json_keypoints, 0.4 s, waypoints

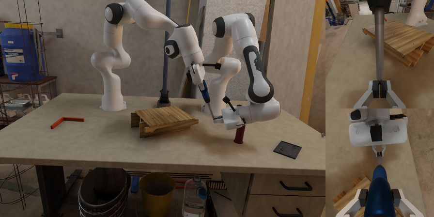R 508 164 293, 7 40 -91, 97 -25 -4, 37. L 521 245 129, -17 -94 -31, -98 18 0, 2. Camera 1473 -35 515, -94 2 -33, 0 100 5
{"right": {"points": [499.5, 116.1, 403.0, 480.0, 171.3, 294.5, 535.0, 157.2, 292.3]}, "left": {"points": [541.3, 357.3, 165.9, 510.5, 246.9, 128.8, 531.9, 243.0, 128.7]}}

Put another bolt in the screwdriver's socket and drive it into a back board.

{"right": {"points": [499.5, 118.7, 401.3, 485.3, 172.8, 292.5, 530.7, 161.0, 290.9]}, "left": {"points": [540.6, 354.1, 177.9, 511.1, 246.8, 131.8, 531.2, 243.2, 131.8]}}
